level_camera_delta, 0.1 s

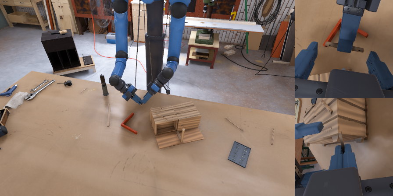R -51 800 853, 76 54 -37, -64 71 -29, 5. L -24 777 861, -64 70 -30, 9 46 88, 94. Base. Camera 948, -1 67 75, 100 1 0

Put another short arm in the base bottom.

R500477501500500500501 L500476501
